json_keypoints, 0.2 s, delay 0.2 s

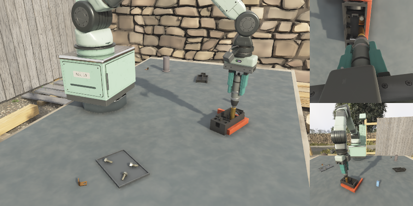R 559 -22 152, -2 1 -100, 99 -17 -3, 30. Camera 638 -919 476, -36 84 -40, 92 39 -1
{"arm": {"points": [561.9, -23.3, 271.7, 534.3, -17.8, 152.4, 583.6, -26.2, 151.1]}}

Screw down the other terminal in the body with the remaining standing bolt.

{"arm": {"points": [554.2, -21.8, 327.2, 537.0, -19.2, 206.8, 576.6, -26.0, 207.7]}}
